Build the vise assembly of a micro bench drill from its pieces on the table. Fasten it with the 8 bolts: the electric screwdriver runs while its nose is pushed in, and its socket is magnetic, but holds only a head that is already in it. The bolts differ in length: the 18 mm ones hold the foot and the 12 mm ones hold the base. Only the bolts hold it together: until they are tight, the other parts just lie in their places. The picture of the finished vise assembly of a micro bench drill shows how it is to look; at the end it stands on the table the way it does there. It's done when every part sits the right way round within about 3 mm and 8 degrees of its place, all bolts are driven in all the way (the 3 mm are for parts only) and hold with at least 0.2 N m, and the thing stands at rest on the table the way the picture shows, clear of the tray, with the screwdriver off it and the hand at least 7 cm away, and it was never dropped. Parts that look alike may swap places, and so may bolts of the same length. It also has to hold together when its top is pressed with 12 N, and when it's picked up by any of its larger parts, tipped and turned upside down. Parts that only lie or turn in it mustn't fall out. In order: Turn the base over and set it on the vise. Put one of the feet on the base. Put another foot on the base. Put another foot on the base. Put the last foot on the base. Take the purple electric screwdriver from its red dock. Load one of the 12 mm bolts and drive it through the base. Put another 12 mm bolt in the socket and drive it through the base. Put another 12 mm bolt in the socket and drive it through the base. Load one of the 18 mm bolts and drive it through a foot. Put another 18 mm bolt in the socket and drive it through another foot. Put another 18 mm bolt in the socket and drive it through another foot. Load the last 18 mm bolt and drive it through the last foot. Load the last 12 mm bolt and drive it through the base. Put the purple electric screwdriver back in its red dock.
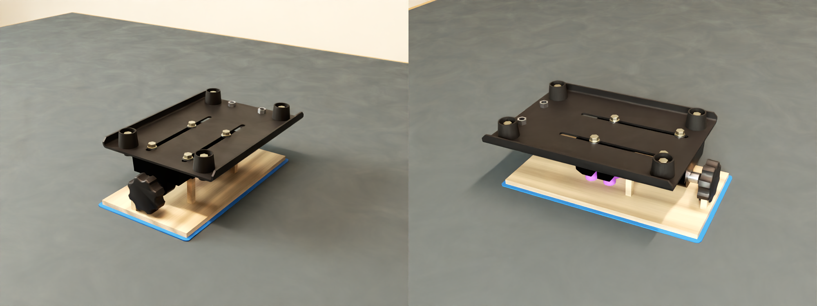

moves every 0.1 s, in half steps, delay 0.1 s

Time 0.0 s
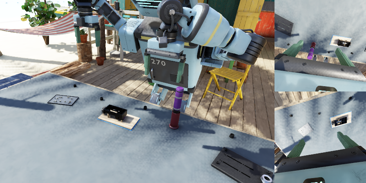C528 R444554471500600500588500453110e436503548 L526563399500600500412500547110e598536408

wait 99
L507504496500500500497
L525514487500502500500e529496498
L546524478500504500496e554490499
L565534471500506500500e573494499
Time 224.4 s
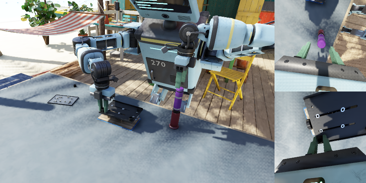C528 R465626435500600500591500458018e426565502 L551582426500600500547500588064e627528412

hold
hold
hold
hold
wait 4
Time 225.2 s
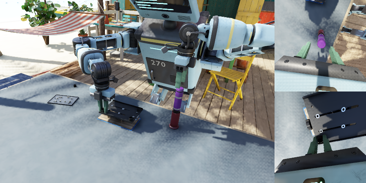C528 R465627435500600500591500458018e427565502 L551582426500600500547500588064e627528412

hold
hold
hold
hold
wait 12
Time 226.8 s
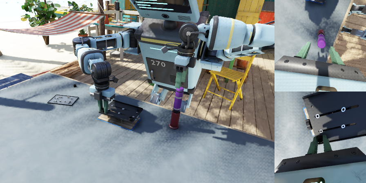C528 R465627435500600500591500458018e427565502 L551582426500600500547500588064e627528412

hold
hold
hold
hold
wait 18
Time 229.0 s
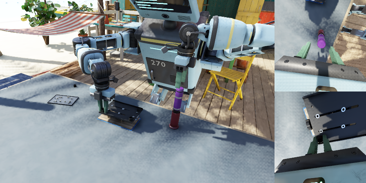C528 R465627435500600500591500458018e427565502 L551582426500600500547500588064e627528412

R500500500500500500514
R500500500500500500508
hold
hold
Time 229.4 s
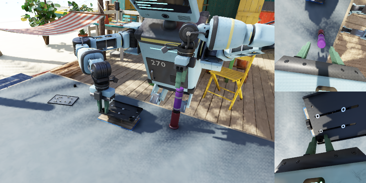C528 R465627435500600500591500458026e427565502 L551582426500600500547500588064e627528412

R500488500
R500464500
R491452515
R471460540500500500504
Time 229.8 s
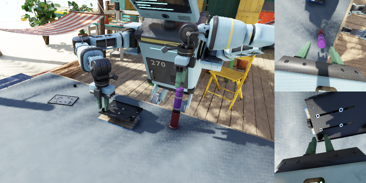C528 R465622436500600500591500458026e426564502 L551582426500600500547500588064e627528412

R454476562
R445494575e463490580
R441506579
R441510579
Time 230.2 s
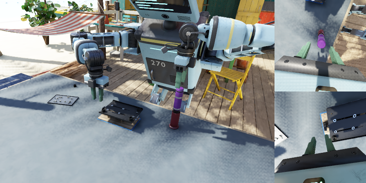C528 R454618450500600500591500458030e420561516 L551583427500600500547500588064e627528412

R440510578
R440510578
R441510579
R442510581e496496595
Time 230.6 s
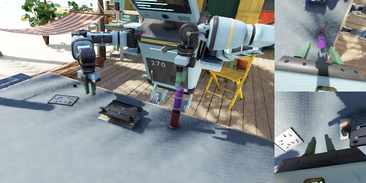C528 R441620467500600499591500458030e414562537 L551582426500600500547500588064e627528412

R442510581
R444508580
R444508580501502502504
R442510581
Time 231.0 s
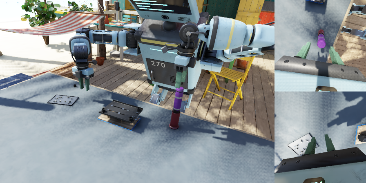C528 R428622485500600499591500458030e414562559 L551582426500600500547500588064e627529412

R441510579
R440508581
R440508581
R441510579
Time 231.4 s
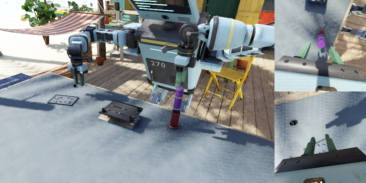C528 R415624503499600500590501457034e420562578 L551582426500600500547500588064e627529412

R443510578
R445508577
R452514563
R467530542
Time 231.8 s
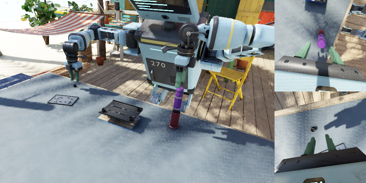C528 R403626520499600500590501457034e427561591 L551582427500600500547500588064e627529412

R483538522
R494536509
R499526503
R500512500500500500500
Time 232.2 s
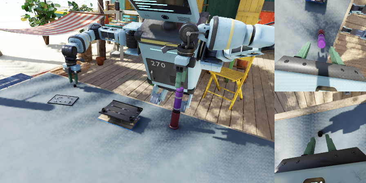C528 R400634524499600500590501457034e428561594 L551582426500600500547500588064e627529412

hold
hold
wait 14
R500500500500500500503
R502504503
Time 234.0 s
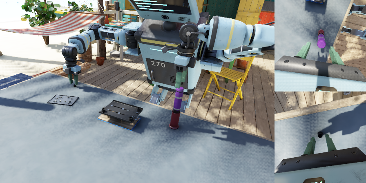C528 R400634524499600500590501457034e428561593 L551582426500600500547500588064e627529412

R505508504500500500496
R503510505
R503510505
R502510503
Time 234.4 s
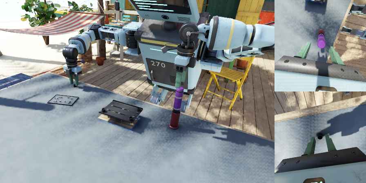C528 R400636525499600500590501457033e428561594 L551582426500600500547500588064e627529412

R501510502
R500510500
R500510500500500500503
R500510500500500500503
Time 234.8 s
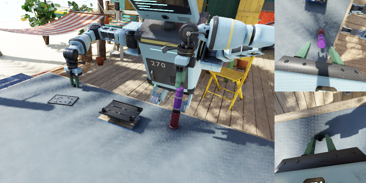C528 R401638526499600500590501457033e428561594 L551582426500600500547500588064e627529412

R500508500500500500495
hold
R500504500
R500504500
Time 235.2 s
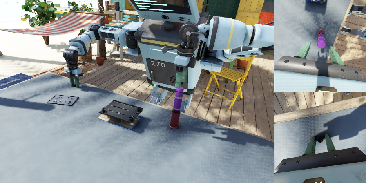C528 R401640526499600500590501457032e428561593 L551582426500600500547500588064e627529412

R500504500
R500506500
R500500500
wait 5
R500500500500500500496
hold
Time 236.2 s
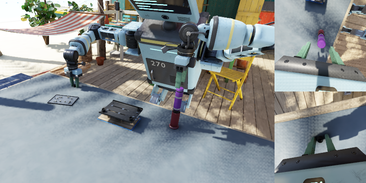C528 R401640526499600500590501457032e428561593 L551582426500600500547500588064e627529412

R500500500500500500496
R500500500500500500496
hold
R500500500500500500496
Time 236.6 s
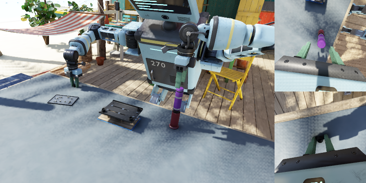C528 R401640526499600500590501457023e428561593 L551582426500600500547500588064e627529412

hold
R500500500500500500496
hold
R500500500500500500496
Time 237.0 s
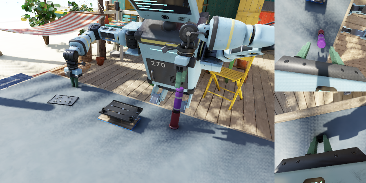C528 R401640526499600500590501457019e428561593 L551582426500600500547500588064e627529412

R500500500500500500505
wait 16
R500488500500500500490
R502466499
R511444491
R529432475
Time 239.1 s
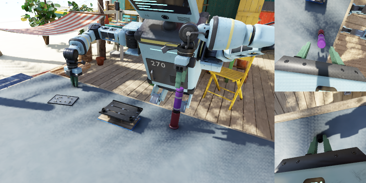C528 R401637525499600500590501457018e429560594 L551582426500600500547500588064e627529412

R544430458
R554436447
R563448442
R571466436
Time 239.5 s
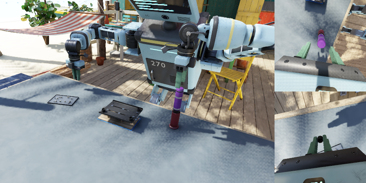C528 R409622517499600500590501457018e427560592 L551582426500600500547500588064e627529412

R572482431
R573494428
R575498427
R576500429
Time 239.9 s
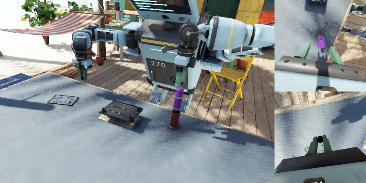C528 R425617502499600500590501457018e420562579 L551582426500600500547500588064e627529412

R576500429e475504407
R576500429
R576500429e484504396
R577502430
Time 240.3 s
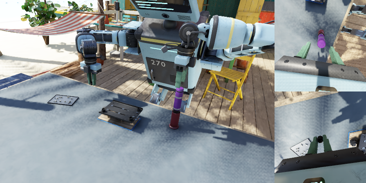C528 R442616486499600500590501457018e415563558 L551582427500600500547501588064e627527412

R576496429
R575498427
R573502428499500498500
R572500431e524500400
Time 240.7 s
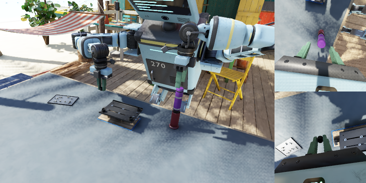C528 R459617471499600500590501457018e415565534 L551582427500600500547501588064e627529412

R564504441
R549516455
R531528471
R515532486
